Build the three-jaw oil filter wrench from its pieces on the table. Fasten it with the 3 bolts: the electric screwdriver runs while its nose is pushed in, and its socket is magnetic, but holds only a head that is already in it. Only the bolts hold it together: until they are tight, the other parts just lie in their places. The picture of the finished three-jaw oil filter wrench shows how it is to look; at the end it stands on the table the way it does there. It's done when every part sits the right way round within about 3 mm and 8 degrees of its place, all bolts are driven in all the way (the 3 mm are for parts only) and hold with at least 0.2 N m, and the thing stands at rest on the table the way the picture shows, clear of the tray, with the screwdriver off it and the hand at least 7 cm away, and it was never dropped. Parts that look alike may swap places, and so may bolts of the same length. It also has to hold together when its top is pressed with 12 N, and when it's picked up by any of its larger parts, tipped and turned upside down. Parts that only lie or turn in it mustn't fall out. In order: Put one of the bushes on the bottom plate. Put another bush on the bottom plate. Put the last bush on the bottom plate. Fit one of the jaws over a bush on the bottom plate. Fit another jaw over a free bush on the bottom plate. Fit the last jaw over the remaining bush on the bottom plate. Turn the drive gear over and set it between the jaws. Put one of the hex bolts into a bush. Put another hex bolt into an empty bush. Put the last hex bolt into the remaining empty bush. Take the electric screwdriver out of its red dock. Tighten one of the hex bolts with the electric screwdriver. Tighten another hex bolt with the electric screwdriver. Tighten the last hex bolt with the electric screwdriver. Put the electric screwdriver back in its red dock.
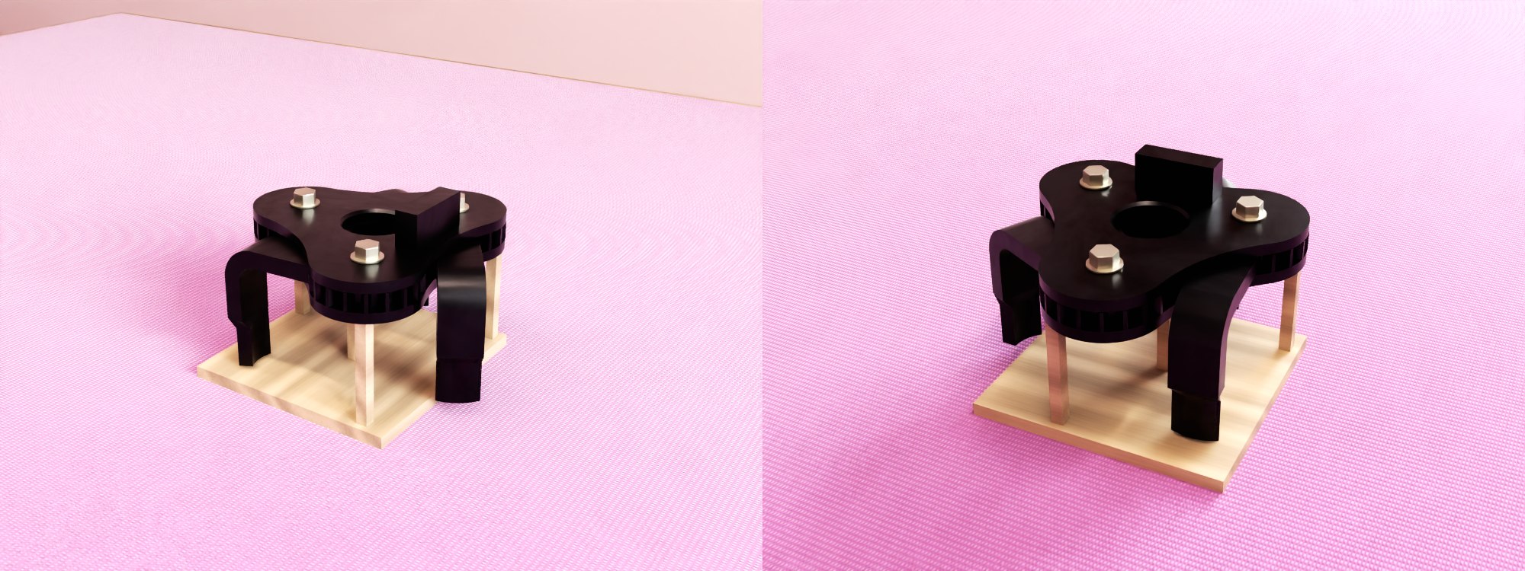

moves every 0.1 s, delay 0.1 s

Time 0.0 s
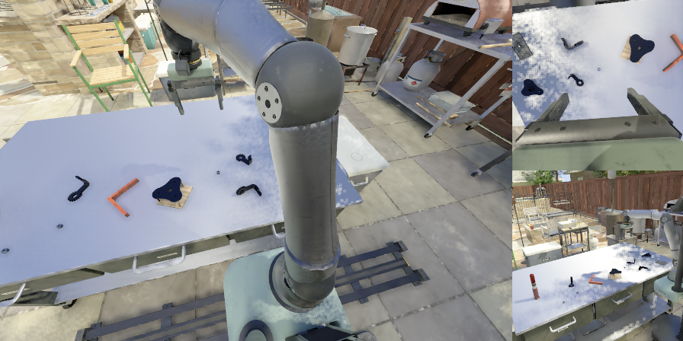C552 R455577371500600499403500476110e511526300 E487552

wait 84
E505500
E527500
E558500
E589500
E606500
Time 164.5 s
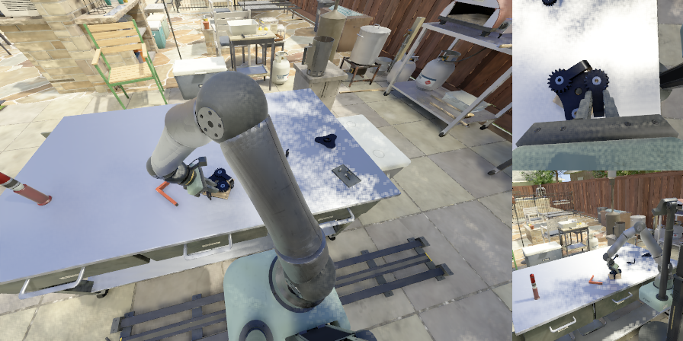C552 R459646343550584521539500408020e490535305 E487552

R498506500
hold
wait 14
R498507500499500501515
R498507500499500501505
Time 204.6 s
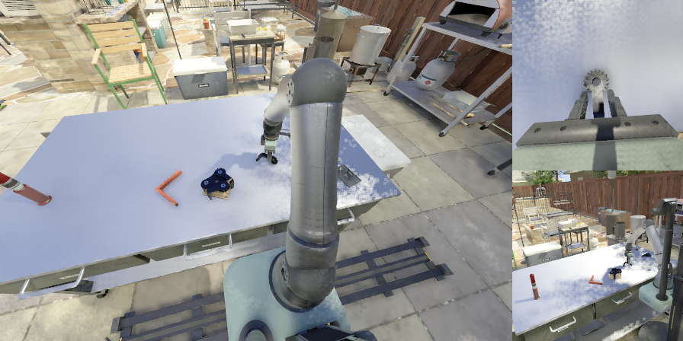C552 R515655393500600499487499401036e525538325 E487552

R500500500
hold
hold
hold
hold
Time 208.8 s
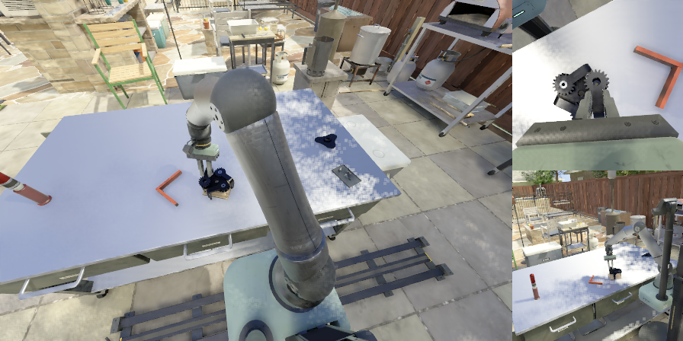C552 R447640355496594468401500513020e494536311 E487552

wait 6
R500501500
R500502500
R500504501
R500505501
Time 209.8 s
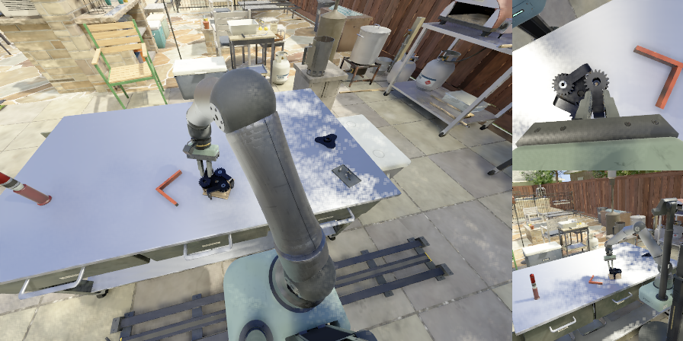C552 R447640355496594467401500513020e494536311 E487552

R500504502
R500502502499500500500
R500501502
R500501501498500500500
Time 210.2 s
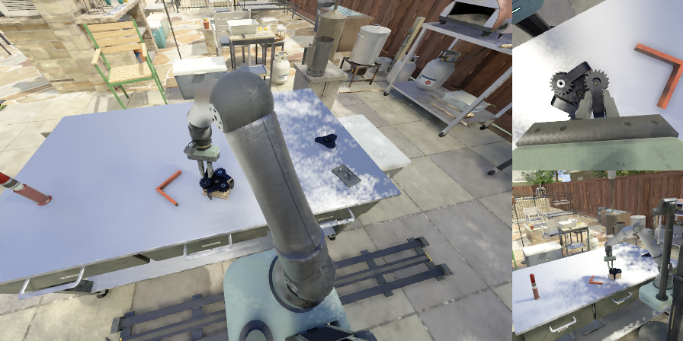C552 R447642355496594467401500513020e493537312 E487552

R500501501497500500500
R501502501496500500500
R500502500495500501500
R500502500495500501500
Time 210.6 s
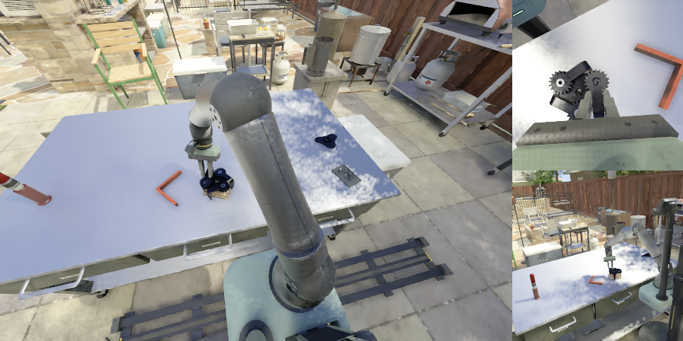C552 R447643356496592462401501513020e493540315 E487552

R500503500495500501500
R500503500495500501500
R499504500495500500500
R500505499496500500500
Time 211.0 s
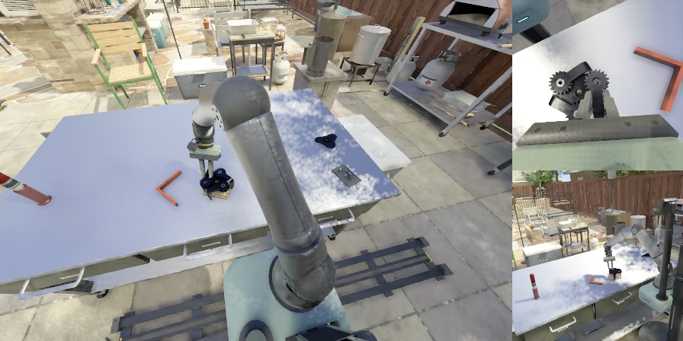C552 R447644356494589454401500513020e492543319 E487552

R500504499495500501500
R500502500495500501500
R500502501495500501500
hold
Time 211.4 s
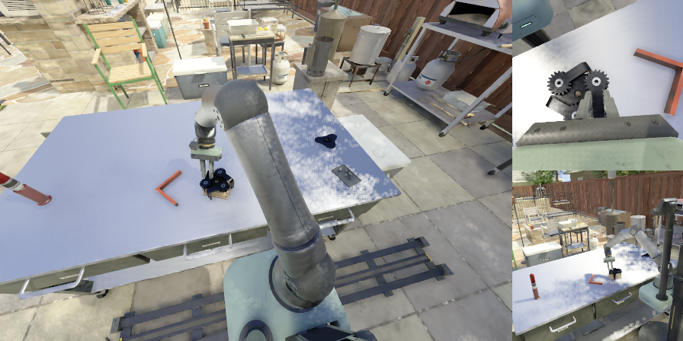C552 R447645356494585448401501513020e492545323 E487552

R500500500498500500500
hold
hold
R500500500
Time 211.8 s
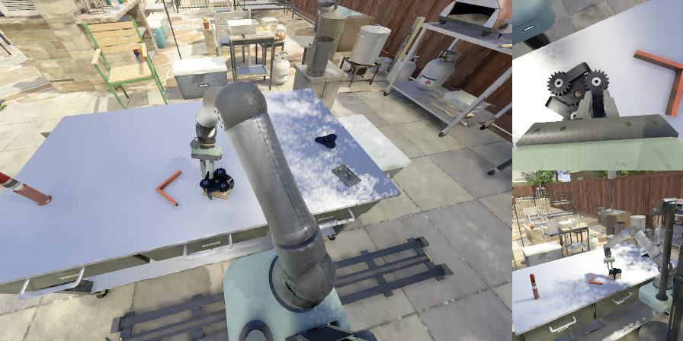C552 R447646356493584446401501513020e491546324 E487552

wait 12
R501500501
hold
hold
hold
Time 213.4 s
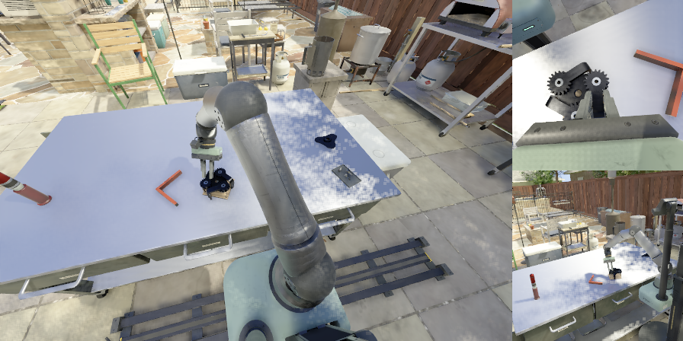C552 R447646356493584446401501513020e492546324 E487552

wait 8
R500500500500500500515
R500500500500500500505
hold
hold
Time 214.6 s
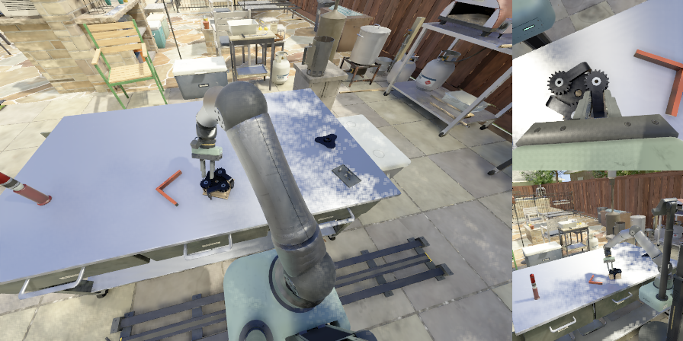C552 R447646356493584446401501513025e492546324 E487552

hold
R500499500
R500496500
R500493501
R501491501
R501490500
